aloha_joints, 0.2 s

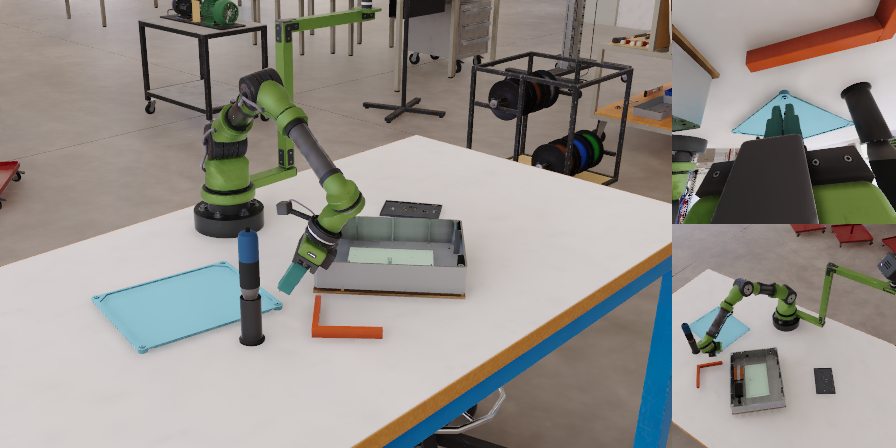R joints 21 50 13 76 -63 97 -66, 417 -184 54, -42 -31 -85, 63 -78 -3, 6. Camera 1523 -1155 803, -65 65 -39, 71 71 0
[0.369, 0.878, 0.235, 1.322, -1.091, 1.692, -1.154, 0.07]

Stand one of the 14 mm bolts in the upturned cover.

[0.367, 0.908, 0.234, 1.323, -1.086, 1.652, -1.120, 0.05]
